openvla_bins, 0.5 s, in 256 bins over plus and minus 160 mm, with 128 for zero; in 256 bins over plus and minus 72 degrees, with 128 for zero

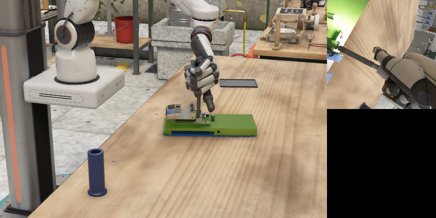R 43 -44 1578, -70 64 -31, 69 51 -51, 0, tips 93 135 112, 31 56 100, 7 53 85, -16 52 81, -41 61 92. Base. Camera 1415, 0 -94 -34

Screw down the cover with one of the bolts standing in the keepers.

128 130 127 128 128 128 0 128 128 128 128 128 128 128 128 128 128 128 128 128 128 128 128 128 128
